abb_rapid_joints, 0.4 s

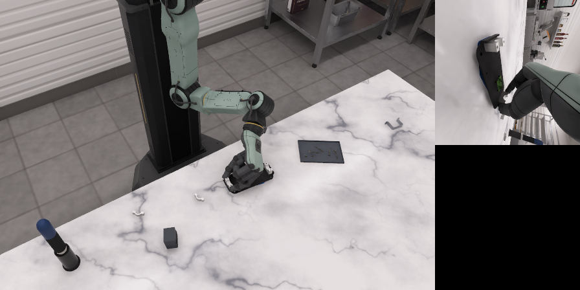R joints -21 -8 125 -57 -89 -6, 472 -69 28, -6 -78 -62, 100 -9 2, 17, tips 20 31 149, 20 81 150, 9 54 76, -13 52 68. Torso joints 514. Camera 1016 -461 996, -55 34 -76, 53 85 0
MoveAbsJ [-21.3,-7.9,125.2,-56.7,-89.0,-6.0], vmax, fine, tool0;
g_MoveTo 17.3;
Set_thumb [19.9,31.4,148.6];
Set_index [20.0,81.3,150.3];
Set_middle [8.5,54.3,76.1];
Set_ring [-13.3,52.0,67.8];
Set_torso [514.2];

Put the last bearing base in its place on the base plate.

g_MoveTo 19.9;
Set_thumb [19.8,29.3,148.7];
Set_index [20.2,81.9,150.1];
Set_middle [8.6,54.3,76.2];
Set_ring [-13.3,51.4,67.7];
